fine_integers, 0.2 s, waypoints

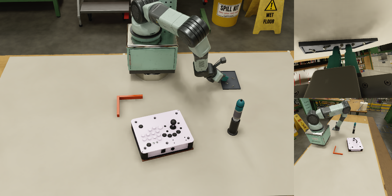R 102 391 24, -37 70 -61, -88 -47 0, 12. Camera 1419 -57 1168, -71 2 -70, 2 100 0
10194,39115,2440,-21253,12751,10391,1235

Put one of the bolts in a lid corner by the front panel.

10192,39115,2240,-21254,12751,10385,1235
